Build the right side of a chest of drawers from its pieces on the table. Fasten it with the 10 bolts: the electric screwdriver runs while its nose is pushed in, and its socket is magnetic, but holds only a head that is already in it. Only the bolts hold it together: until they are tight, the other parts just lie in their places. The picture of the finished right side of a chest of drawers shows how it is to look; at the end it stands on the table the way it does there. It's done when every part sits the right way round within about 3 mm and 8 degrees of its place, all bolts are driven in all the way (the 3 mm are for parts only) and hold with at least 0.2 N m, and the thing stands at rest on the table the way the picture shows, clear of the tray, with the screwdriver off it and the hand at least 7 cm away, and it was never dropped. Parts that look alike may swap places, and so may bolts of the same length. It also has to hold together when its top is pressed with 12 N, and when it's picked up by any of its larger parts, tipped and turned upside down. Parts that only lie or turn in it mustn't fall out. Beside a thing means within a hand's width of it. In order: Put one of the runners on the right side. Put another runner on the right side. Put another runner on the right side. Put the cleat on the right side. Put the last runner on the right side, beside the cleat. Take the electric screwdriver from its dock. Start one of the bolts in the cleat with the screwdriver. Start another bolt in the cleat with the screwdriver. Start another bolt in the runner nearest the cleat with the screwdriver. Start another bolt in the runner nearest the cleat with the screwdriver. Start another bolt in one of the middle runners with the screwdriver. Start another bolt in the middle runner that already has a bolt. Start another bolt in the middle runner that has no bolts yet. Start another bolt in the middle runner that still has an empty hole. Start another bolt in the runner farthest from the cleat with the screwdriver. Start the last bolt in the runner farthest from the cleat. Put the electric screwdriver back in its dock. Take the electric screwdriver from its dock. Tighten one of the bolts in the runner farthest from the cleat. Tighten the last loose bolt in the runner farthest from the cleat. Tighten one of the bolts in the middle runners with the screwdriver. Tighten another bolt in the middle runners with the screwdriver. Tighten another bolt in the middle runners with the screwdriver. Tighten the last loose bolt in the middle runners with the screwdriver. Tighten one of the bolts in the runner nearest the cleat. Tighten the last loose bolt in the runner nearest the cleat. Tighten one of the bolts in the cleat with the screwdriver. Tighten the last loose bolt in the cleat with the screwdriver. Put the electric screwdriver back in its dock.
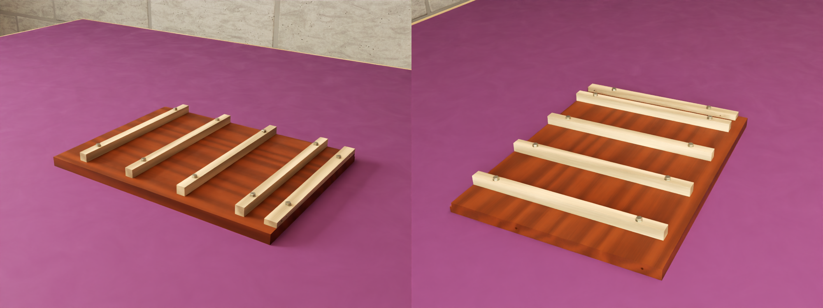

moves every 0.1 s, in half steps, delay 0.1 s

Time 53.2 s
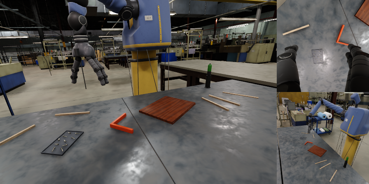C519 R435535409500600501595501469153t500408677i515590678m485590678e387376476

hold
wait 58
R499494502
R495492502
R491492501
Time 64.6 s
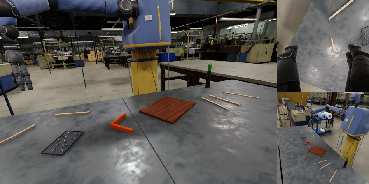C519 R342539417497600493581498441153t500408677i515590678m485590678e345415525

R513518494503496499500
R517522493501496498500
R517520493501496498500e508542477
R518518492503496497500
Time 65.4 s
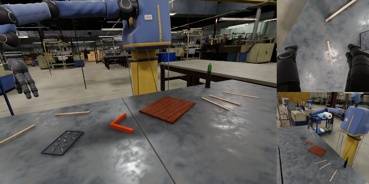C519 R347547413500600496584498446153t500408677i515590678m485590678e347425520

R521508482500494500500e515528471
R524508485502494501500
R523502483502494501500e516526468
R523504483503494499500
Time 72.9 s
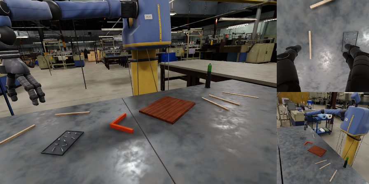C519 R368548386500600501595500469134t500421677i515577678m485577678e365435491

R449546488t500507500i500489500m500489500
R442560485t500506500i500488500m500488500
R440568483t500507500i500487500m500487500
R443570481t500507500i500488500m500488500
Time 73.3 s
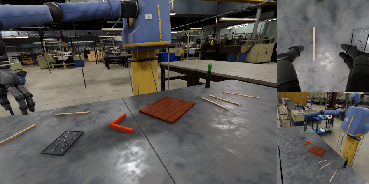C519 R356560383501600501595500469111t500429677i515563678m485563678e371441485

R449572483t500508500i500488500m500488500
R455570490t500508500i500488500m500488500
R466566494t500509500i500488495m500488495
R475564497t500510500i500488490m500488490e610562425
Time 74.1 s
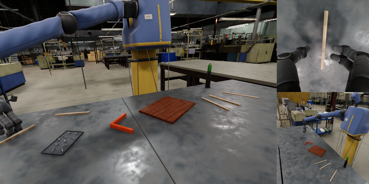C519 R343587378501600501595499469057t500452675i515532661m485532661e402460464

R507520511499500504500t500512485i500494500m500494500
R506512513t500512489i500495500m500495500e503514503
R509504512t500509494i500496500m500496500
Rt500507498
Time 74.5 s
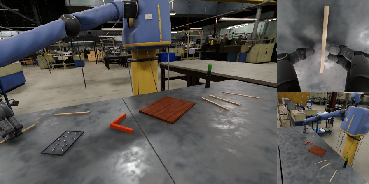C519 R343591377499600501595501469034t500468659i515524660m485524660e402461464

Rt500505499
Rt500506500
Rt500504499i500499499m500499499
Rt500505498i500497498m500497498
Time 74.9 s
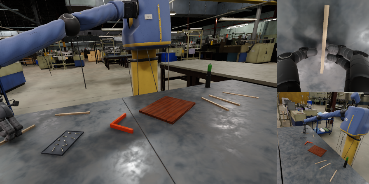C519 R343591377499600500595501469025t500474659i515522660m485522660e402461464

Rt500506497i500495498m500495498
Rt500501501i500501501m500501501
hold
hold
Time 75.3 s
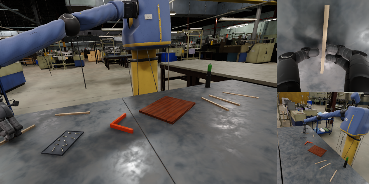C519 R343591377499600500595501469020t500478658i515520659m485520659e402461464

hold
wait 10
R508494518e491500507
R509492522e471488515
R506492525e470486517
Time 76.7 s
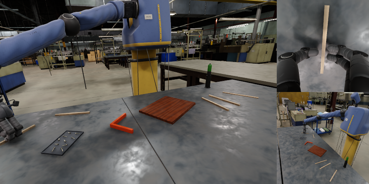C519 R343591378499600500595501469023t500477659i515522660m485522660e397458467

R509494522
R509496516
R507498509
R505502508
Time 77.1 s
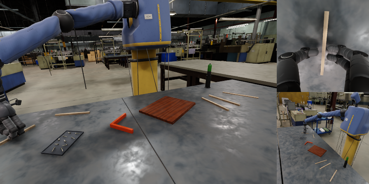C519 R344591380499600500595501469023t500477659i515522660m485522660e391455470

R505504510
R505502510
R503500510
hold
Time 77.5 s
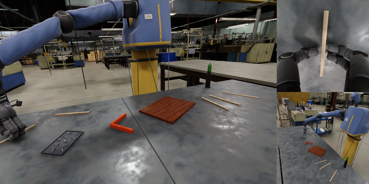C519 R344592380499600500595501469023t500477659i515522660m485522660e393457469

R505498508
R505498510
R505500510e528526487
hold
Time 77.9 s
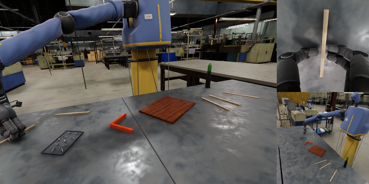C519 R344593380499600500595501469023t500477659i515522660m485522660e394458469

R505498510
hold
R505498510
R505498510
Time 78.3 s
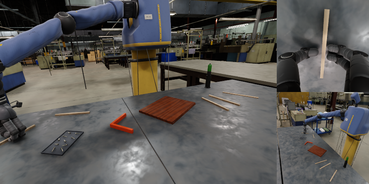C519 R344594380499600500595501469023t500477659i515522660m485522660e394458468

R506492506
R505492508
hold
hold
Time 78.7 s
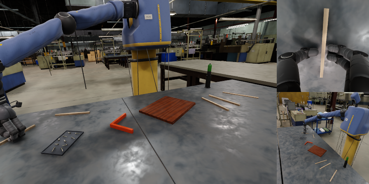C519 R344593380499600500595501469023t500477659i515522660m485522660e394458468

hold
hold
hold
R504494512
hold
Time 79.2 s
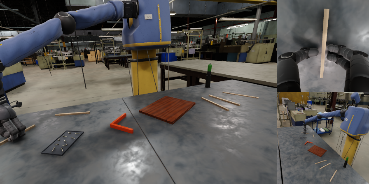C519 R344593380499600500595501469023t500477659i515522660m485522660e394458468

R502494513
R498494512
R493492512
R493490512
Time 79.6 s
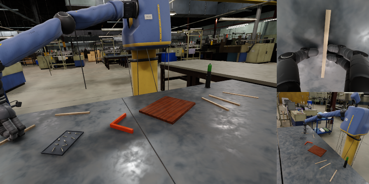C519 R343593380499600500595501469023t500477659i515522660m485522660e394458468

R493490514
R495490515
R495490515
R495490515
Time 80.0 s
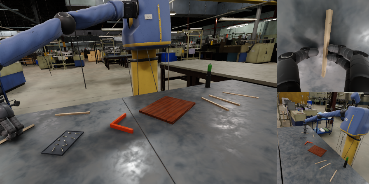C519 R341592381499600500595501469024t500477659i515522660m485522660e394458468

R497492514
hold
hold
hold
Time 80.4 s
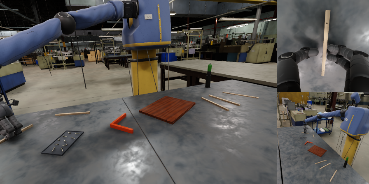C519 R339591381499600500595501469024t500477659i515523660m485523660e394458468

hold
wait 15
R507496511
R511500510
R514504509
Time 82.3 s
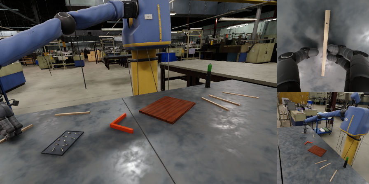C519 R339592381499600500595501469024t500477659i515523660m485523660e394458468

R514506509
R511506510
hold
Rt500502500i500498500m500498500
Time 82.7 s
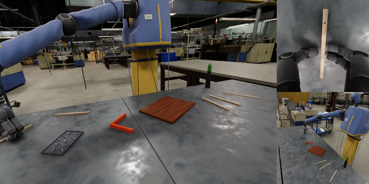C519 R340594381499600500595501469023t500477659i515522660m485522660e396460468

Rt500505500i500495500m500495500
hold
Rt500504500i500495500m500495500
Rt500503500i500495500m500496500
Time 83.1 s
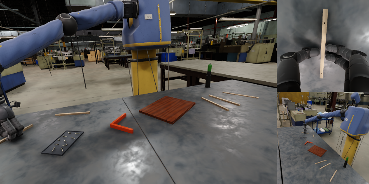C519 R341594381499600500595501469015t500481658i515518660m485518660e396460468

Rt500503500m500496500
Rt500503500
Rt500502498i500498499m500498499
Rt500507496i500494497m500494497
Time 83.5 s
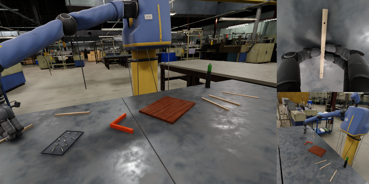C519 R341594381499600500595501469009t500484658i515514660m485515660e396460468

Rt500510493i500491495m500491495
Rt500508495i500492496m500493496
Rt500508496i500492497m500492497
Rt500507497i500493498m500493498
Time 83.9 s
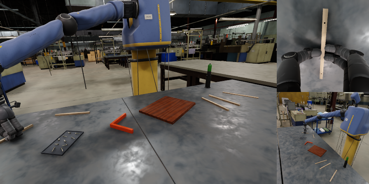C519 R341594381499600500595501469006t500485657i515513658m485513658e396460468

hold
Rt500506498i500494498m500494498
Rm500495498
Rt500505498i500495498
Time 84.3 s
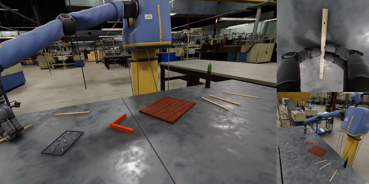C519 R341594381499600500595501469006t500485658i515513659m485513659e396460468

Rt500504498i500496498m500496498
Rm500497498
Rt500503499i500497499m500497499
hold
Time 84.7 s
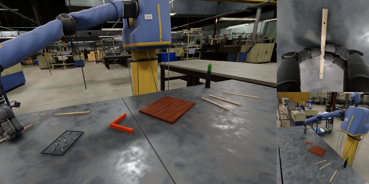C519 R341594381499600500595501469006t500484658i515513659m485513659e396460468

hold
Rm500497499
hold
Rt500503499m500498499
Rt500502499i500498499
Re534530487
R507494511
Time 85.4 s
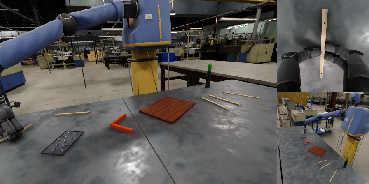C519 R340594381499600500595501469007t500484658i515513660m485513659e397461467

R507492511t500502499
R507488511e510508497
R507480511e493494502
R510472514
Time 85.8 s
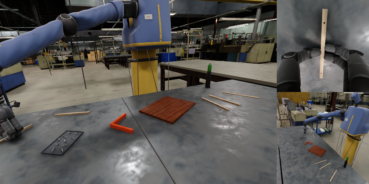C519 R341593381499600500595501469007t500484658i515513659m485513659e397461467

R525466520m500499499
R544460525t500502499
R569462527501498498500
R590468528501494498500
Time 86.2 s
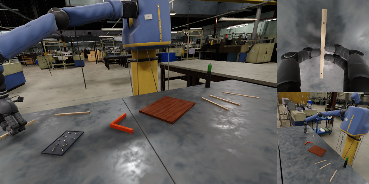C519 R348586384499600500595501470008t500484658i515513659m485514659e379447478

R602476529501490498500
R606482530501488498500m500497499
R609486529501486496500
R609486529501482496500e497490503
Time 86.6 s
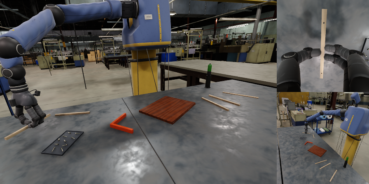C519 R367582389498600500597501476007t500484658i515513659m485514659e371442485

R609486529501480496500
R607488528503480499500
R605492527503480499500
R608492526501478498500
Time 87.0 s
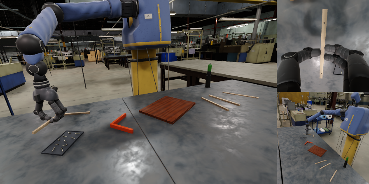C519 R392580395499600500600501492007t500484658i515513659m485513659e369439487

R604492529501478498500
R606492530501478498500e513504481
R604492529501478496500
R602492529501480496500m500498500
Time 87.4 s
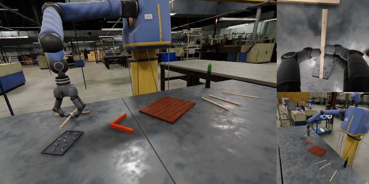C519 R414580401500600500600500508007t500484658i515513659m485513659e370439485

R600494530501480498500
R606496530503478499500
R604496529503478499500m500498499e531510469
R604494529501480498500
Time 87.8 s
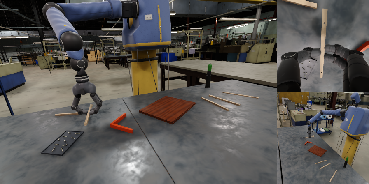C519 R435579407501600501597499523007t500484658i515513659m485513660e375441480

R607494532501480498500
R607492532501480498500
R610492531501478498500
R606494530500478500500e546512461
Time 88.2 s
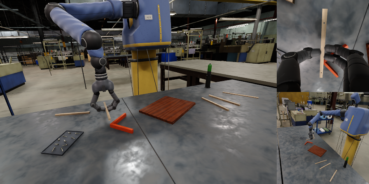C519 R455578412501600501593498536007t500484658i515513659m485513660e380443476

R606494530501478498500
R606494530501478498500e554504456
R604496529501480498500
R605496527501480498500
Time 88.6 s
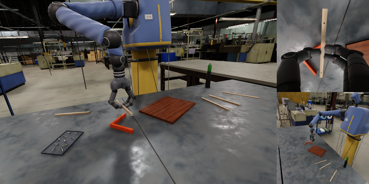C519 R480578419502600502586498552007t500484658i515513659m485513660e393445465

R604500531501480498500e564518459
R604502531500478500500
R604504531500478500500
R605504532501480498500
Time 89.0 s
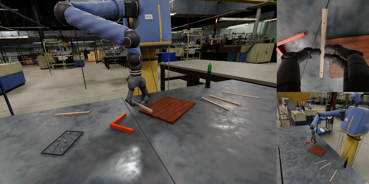C519 R499579424502600502578497563007t500484658i515513659m485513660e403448459

R604504531499484497500e574520465
R604506529498486499500
R597506527500490500500
R587506523501492498500
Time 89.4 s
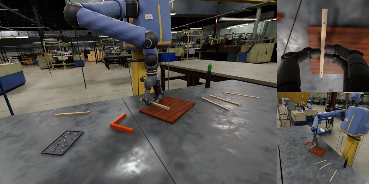C519 R520581430502600502570497571007t500484658i515513659m485513660e419452451

R577508522m500497498
R563512519
R549516518
R529520513i500498500m500498499e532514494
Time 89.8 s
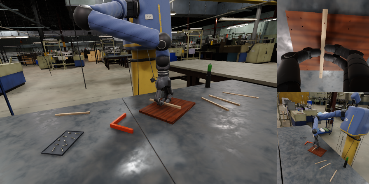C519 R536584434503600503568496573007t500484658i515513659m485513659e435458447

R514518507
R505512504498498499500
R501506503i500498499
R501500503
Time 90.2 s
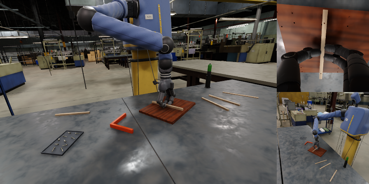C519 R538587435503600502568497574007t500483658i515513660m485513659e437459447

hold
hold
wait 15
Ri500497498
hold
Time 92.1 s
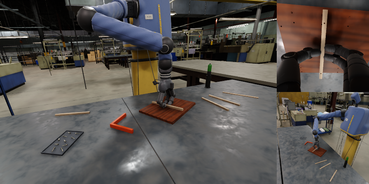C519 R538587435503600502567497574007t500483658i515513660m485513659e437459447

hold
R500498500499500502500i500498499
R499502497497500509500
R498504495495500513500
